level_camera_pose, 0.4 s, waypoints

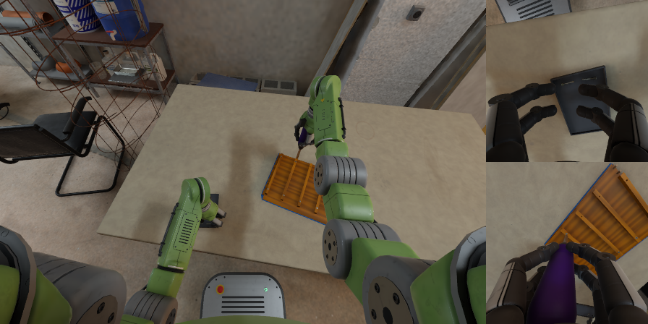R 255 653 541, -2 100 -1, 31 0 -95, 9, tips 19 -19 145, 18 6 145, -18 7 145, -18 -20 145. L -133 798 261, 3 100 0, -95 3 30, 29, tips 19 23 131, 18 -23 131, -18 -22 131, -18 22 131. Base. Head 0 56. Camera 1589, 0 83 56, 100 0 0
R564663385498600499531500405009t500500500i500500500m500500500r500500500 L467700315503600500405503530029t500500500i500500500m500500500r500500500 B500500500 E500500

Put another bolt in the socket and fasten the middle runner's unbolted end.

R564663385498600499531500405000t499517492i507474484m508478487r508526488 L469700316508600500442505581033t500501500i500498500m500498500r500501500
